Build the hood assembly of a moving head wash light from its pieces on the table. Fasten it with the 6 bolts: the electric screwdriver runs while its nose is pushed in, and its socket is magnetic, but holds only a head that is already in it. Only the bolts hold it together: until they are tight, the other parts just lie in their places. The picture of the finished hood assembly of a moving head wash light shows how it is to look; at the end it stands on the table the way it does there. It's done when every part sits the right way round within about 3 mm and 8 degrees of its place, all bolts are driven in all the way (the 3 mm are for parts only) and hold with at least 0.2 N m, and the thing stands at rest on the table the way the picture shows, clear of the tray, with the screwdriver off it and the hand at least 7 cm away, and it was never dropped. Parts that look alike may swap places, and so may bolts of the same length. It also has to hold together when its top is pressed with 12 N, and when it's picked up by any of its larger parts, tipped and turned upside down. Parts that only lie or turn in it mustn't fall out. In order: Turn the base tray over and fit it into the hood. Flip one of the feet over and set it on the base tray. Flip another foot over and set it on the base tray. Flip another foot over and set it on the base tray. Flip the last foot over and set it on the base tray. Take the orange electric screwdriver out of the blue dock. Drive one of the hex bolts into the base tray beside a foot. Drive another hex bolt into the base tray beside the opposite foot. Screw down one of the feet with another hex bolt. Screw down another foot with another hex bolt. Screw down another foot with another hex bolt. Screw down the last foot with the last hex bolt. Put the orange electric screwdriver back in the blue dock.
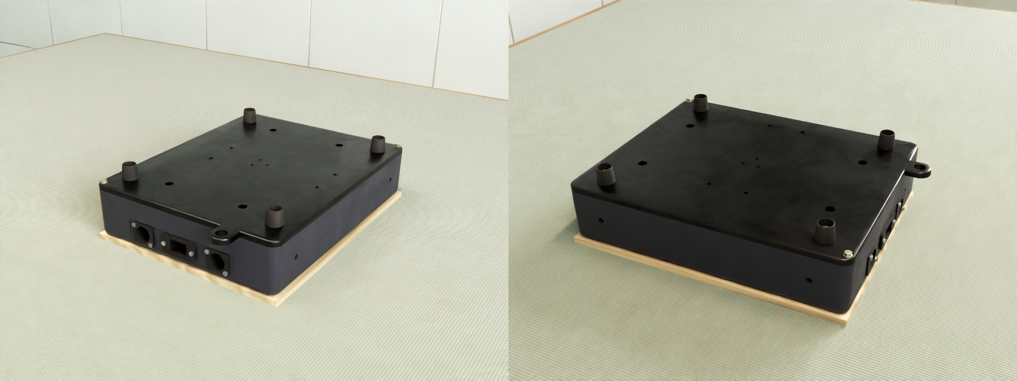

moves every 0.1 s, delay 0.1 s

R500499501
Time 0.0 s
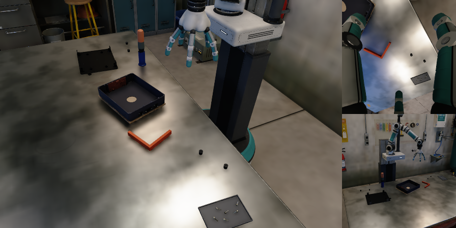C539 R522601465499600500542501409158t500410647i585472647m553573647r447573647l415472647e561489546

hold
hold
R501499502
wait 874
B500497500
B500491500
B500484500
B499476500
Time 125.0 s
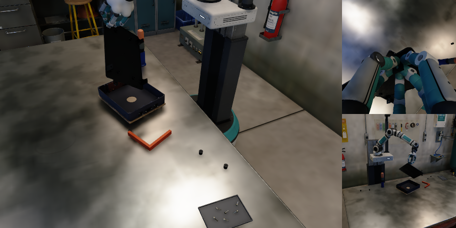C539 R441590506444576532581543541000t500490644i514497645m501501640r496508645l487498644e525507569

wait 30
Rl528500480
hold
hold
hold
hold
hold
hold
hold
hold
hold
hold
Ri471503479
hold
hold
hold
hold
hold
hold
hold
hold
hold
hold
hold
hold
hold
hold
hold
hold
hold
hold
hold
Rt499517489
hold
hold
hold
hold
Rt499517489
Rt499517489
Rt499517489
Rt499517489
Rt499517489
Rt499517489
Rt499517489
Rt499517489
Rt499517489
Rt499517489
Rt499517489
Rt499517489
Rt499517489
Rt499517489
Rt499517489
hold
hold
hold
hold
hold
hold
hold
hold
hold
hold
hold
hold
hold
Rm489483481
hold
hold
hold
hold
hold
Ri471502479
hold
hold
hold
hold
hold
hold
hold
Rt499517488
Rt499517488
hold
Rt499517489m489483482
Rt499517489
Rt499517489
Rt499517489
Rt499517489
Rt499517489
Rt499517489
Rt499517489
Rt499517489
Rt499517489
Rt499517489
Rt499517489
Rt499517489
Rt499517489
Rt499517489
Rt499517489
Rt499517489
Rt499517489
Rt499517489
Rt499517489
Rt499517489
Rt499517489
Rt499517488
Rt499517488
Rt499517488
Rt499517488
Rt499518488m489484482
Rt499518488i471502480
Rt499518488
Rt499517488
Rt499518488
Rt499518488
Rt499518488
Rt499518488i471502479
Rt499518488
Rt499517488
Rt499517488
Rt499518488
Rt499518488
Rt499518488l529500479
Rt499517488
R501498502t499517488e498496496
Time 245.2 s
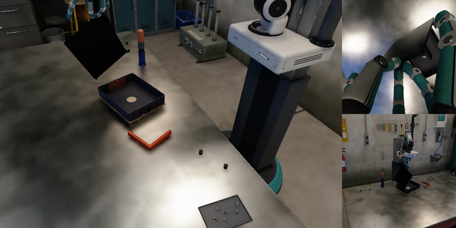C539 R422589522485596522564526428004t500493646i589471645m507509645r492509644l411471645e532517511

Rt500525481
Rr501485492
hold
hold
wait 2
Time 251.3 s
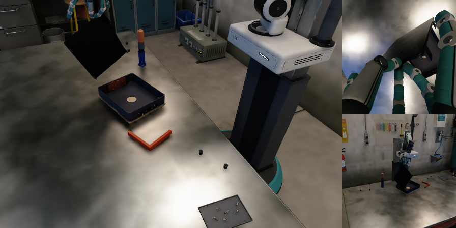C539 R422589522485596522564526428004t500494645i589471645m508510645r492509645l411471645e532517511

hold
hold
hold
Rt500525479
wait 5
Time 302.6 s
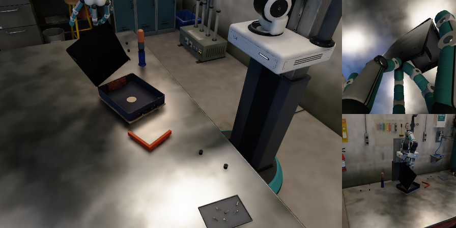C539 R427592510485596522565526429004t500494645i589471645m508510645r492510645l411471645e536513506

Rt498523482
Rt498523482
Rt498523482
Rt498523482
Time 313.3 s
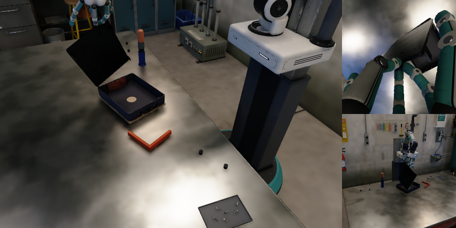C539 R427592510485596522565526429004t500494645i589471645m508510645r493510645l411471645e537513506

Rt498523482
Rt498523482
Rt498523482
Rt498523482
Rt498523482
Rt498523482
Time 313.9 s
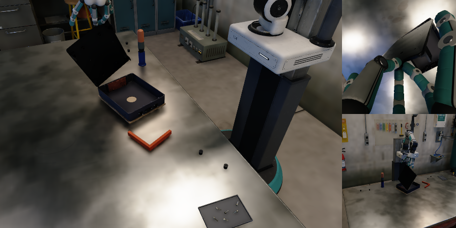C539 R427592510485596522565526429004t500494645i589471645m508510645r493510645l411471645e537513506

Rt498523482
Rt498523482
Rt498523482
Rt498523482
Rt498523481
Rt498523481
Rt498523482
Rt498523482
Rt498523482
Rt498523482
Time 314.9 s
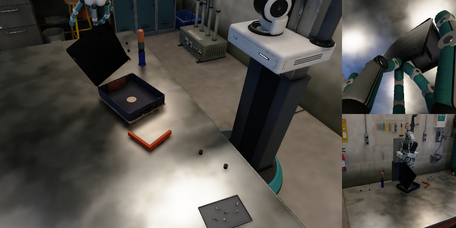C539 R427592510485596522565526429004t500494645i589471645m508510645r493510645l411471645e537513506

Rt498523482
Rt498523482
Rt498523482
Rt498523482
Rt498523482
Rt498523482
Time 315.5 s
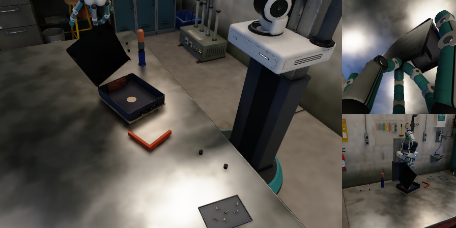C539 R427592510485596522565526429004t500494645i589471645m508510645r493510645l411471645e537513506

Rt498523482
Rt498523482
Rt498523482
Rt498523482
Rt498523482
Rt498523482
Rt498523482
Rt498523482
Rt498523482
Rt498523482
Rt498523482
Rt498523482
Rt498523482
Rt498523482
Rt498523482r503483490
Rt498523483
Rt498522483
Rt498523482
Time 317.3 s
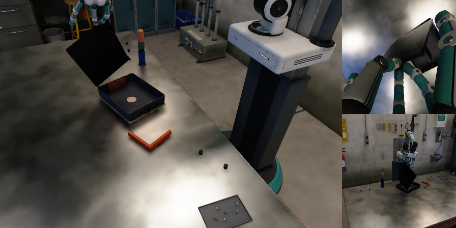C539 R427592510485596522565526429004t500494645i589471645m508510645r493510645l411471645e537513506

Rt498523482
Rt498523482
Rt498523482
Rt498523482
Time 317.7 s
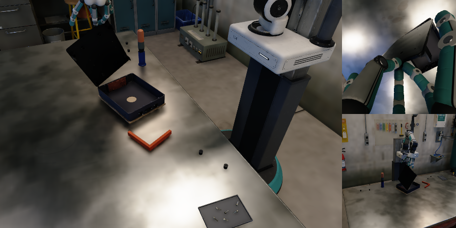C539 R427592510485596522565526429004t500494645i589471645m508510645r493510645l411471645e537513506

Rt498523482
Rt498523482
Rt498523482
Rt498523482
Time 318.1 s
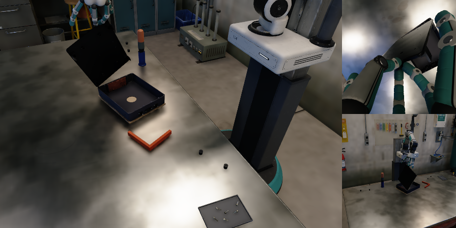C539 R427592510485596522565526429004t500494645i589471645m508510645r493510645l411471645e537513506

Rt498523482
Rt498523482
Rt498523482
Rt498523482
Rt498523482
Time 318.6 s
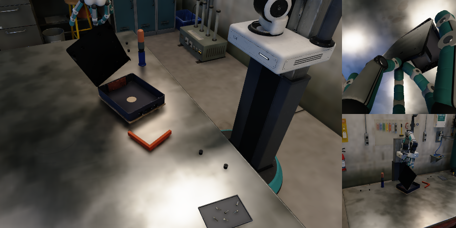C539 R427592510485596522565526429004t500494645i589471645m508510645r493510645l411471645e537513506

Rt498523482
Rt498523482
Rt498523482
Rt498523482
Rt498523482
Rt498523482
Rt498523482
Rt498523482
Rt498523482
Rt498523482
Rt498523482
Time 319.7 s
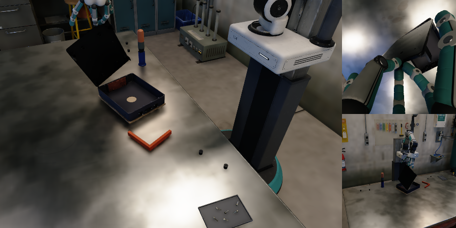C539 R427592510485596522565526429004t500494645i589471645m508510645r493510645l411471645e537513506

Rt498523482
Rt498523482
Rt498523482
Rt498523482
Rt498523482
Rt498523482
Rt498523482
Rt498523482
Rt498523482
Rt498523482
Rt498523482
Rt498523482
Rt498523482
Rt498523482
Rt498523482
Rt498523482
Rt498523482
Rt498523482
Rt498523482
Rt498523482
Rt498523482
Rt498523482
Rt498523482
Rt498523482
Rt498523482
Rt498523482
Rt498523482
Rt498523482
Rt498523482
Rt498523482
Rt498523482
Rt498523482
Rt498523482
Rt498523482
Rt498523482
Rt498523482
Rt498523482
Rt498523482
Rt498523482
Rt498523482
Rt498523482m499484492
Rt498523482
Rt498523482
Rt498523482
Rt498523482
Rt498523482
Rt498523482
Rt498523482
Rt498523482
Rt498523482
Rt498523482
Rt498523482
Rt498523482
Rt498523482
Rt498523482
Rt498523482
Rt498523482
Rt498523482
Rt498523482
Rt498523482
Rt498523482
Rt498523482
Rt498523482r502483491
Rt498523482
Rt498523482
Rt498523482
Rt498523482
Rt498523482
Rt498523482
Rt498523482
Rt498523482
Rt498523482
Rt498523482
Rt498523482
Rt498523482
Rt498523482
Rt498523482
Rt498523482
Rt498523482
Rt498523482
Rt498523482
Rt498523482
Rt498523482
Rt498523482
Rt498523482
Rt498523482
Rt498523482
Rt498523482
Rt498523482
Rt498523482
Rt498523482
Rt498523482
Rt498523482
Rt498523482
Rt498523482
Rt498523482
Rt498523482
Rt498523482
Rt498523482
Rt498523482
Rt498523482
Rt498523482
Rt498523482
Rt498523482
Rt498523482
Rt498523482
Rt498523482
Rt498523482
Rt498523482
Rt498523482
Rt498523482
Rt498523482
Rt498523482
Rt498523482
Rt498523482
Rt498523482
Rt498523482
Rt498523482
Rt498523482
Rt498523482
Rt498523482
Rt498523482
Rt498523482
Rt498523482
Rt498523482
Rt498523482
Rt498523482
Rt498523482
Rt498523482
Rt498523482
Rt498523482
Rt498523482
Rt498523482
Rt498523482
Rt498523482
Rt498523482
Rt498523482
Rt498523482
Rt498523482
Rt498523482
Rt498523482
Rt498523482
Rt498523482
Rt498523482
Rt498523482
Rt498523482
Rt498523482
Rt498523482
Rt498523482
Rt498523482
Rt498523482
Rt498523482
Rt498523482
Rt498523482
Rt498523482
Rt498523482
Rt498523482
Rt498523482
Rt498523482
Rt498523482
Rt498523482
Rt498523482
Rt498523482
Rt498523482m500484492
Rt498523482
Rt498523482
Rt498523482
Rt498523482r502483490
Rt498523482
Rt498523482
Rt498523483
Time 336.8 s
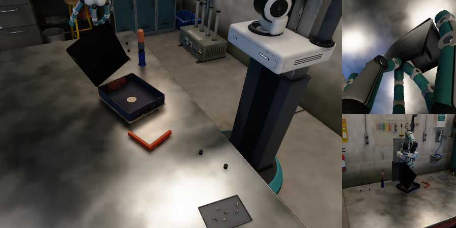C539 R427592510485596522565526429004t500494645i589471645m508510645r493510645l411471645e537513506

Rt498523483
Rt498523483
Rt498523482m499484492
Rt498523482
Rt498523482
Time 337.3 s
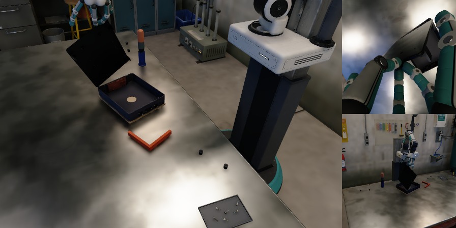C539 R427592510485596522565526429004t500494645i589471645m508510645r493510645l411471645e536513506

Rt498523482
Rt498523482
Rt498523482
Rt498524482
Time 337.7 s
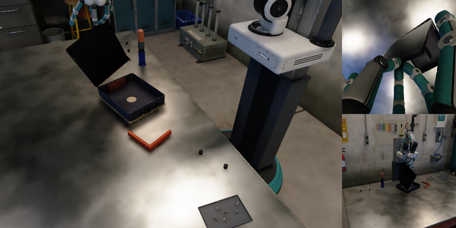C539 R427592510485596522565526429004t500494645i589471645m508510645r492510645l411471645e536513506

Rt498523482
Rt498523482
Rt498523482
Rt498524482
Rt498524482
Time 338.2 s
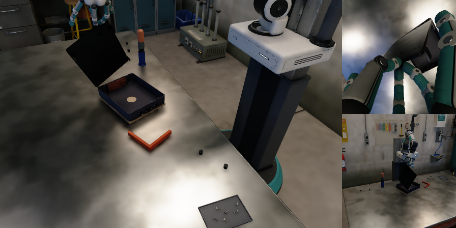C539 R427592510485596522565526429004t500494645i589471645m508510645r492510645l411471645e536513506

Rt498523482
Rt498523482
Rt498523482r502484491
Rt498523482
Rt498523482
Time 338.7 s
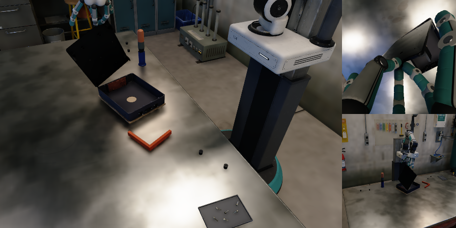C539 R427592510485596522565526429004t500494645i589471645m508510645r492510645l411471645e536513506

Rt498524482
Rt498524482
Rt498523482
Rt498523482
Rt498523482
Rt498523482
Rt498523482
Rt498524482
Rt498524482
Rt498523482
Rt498523482
Rt498523482
Rt498524482
Rt498524482
Rt498523482
Rt498523482
Rt498523482
Rt498524482
Rt498523482
Rt498523482
Rt498523482
Rt498524481
Rt498524481
Rt498523482
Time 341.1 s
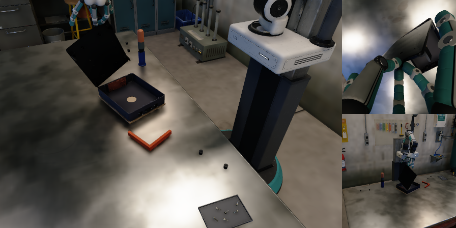C539 R427592510485596522565526429004t500494646i589471645m508510645r492510645l411471645e536513506

Rt498523482
Rt498523481
Rt498524481
Rt498523482
Rt498522483
Rt498523482
Rt498523482
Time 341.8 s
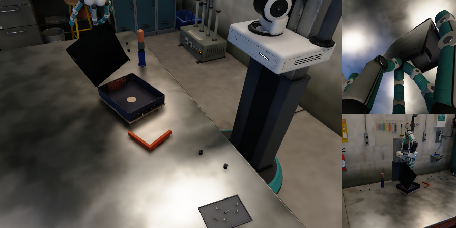C539 R427592510485596522565526429004t500494645i589471645m508510645r492510645l411471645e536513506

Rt498523482
Rt498523482
Rt498523482
Rt498523482
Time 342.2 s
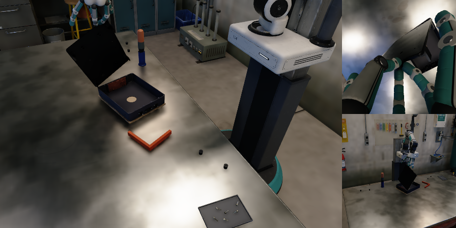C539 R427592510485596522565526429004t500494645i589471645m508510645r492510645l411471645e536513506

Rt498523482
Rt498523482
Rt498523482
Rt498523482
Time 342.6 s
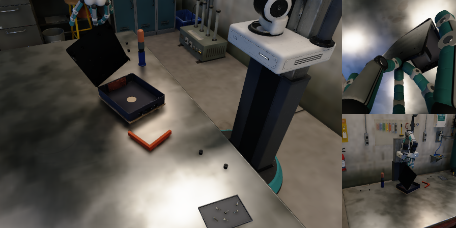C539 R427592510485596522565526429004t500494645i589471645m508510645r492510645l411471645e536513506

Rt498523482
Rt498523482
Rt498523482m498484491
Rt498523482
Rt498523482
R502497501t498523482
Rt498523482
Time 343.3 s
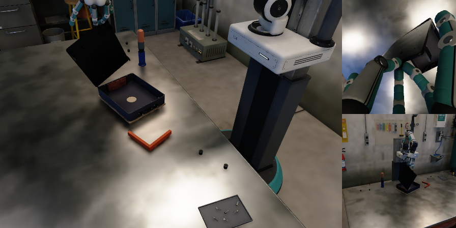C539 R427592510485596522565526429004t500494645i589471645m508510645r492510645l411471645e537513506

R502497501t498523482
R503497501t498523482
Rt498523482
R502497501t498523482
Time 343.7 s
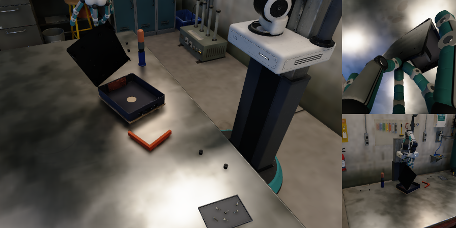C539 R428592511485596522565526429004t500494645i589471645m508510645r492510645l411471645e537512506

R502497501t498523482
R503497502t498523482
Rt498523482
R502498501t498523482
